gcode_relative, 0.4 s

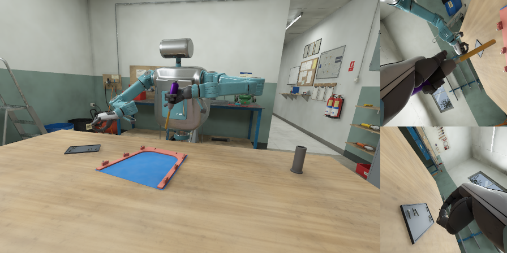R 596 -207 90, 39 -41 -82, 86 -14 48, 0, tips 18 39 106, 19 52 108, 7 45 63. L 552 176 282, 87 -43 -25, 40 90 -14, 0, tips 65 -96 79, 21 -29 74, 5 -27 62. Base. Camera 1187 598 353, -89 -40 -24, -42 91 4

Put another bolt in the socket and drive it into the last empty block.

T1 G91 G1 X-12.3 Y14.2 Z0.4 A-10.8 B-2.1 C12.0 S0.0
T2 G91 G1 X-1.4 Y-86.2 Z4.2 A3.0 B-0.1 C-6.0 S0.5
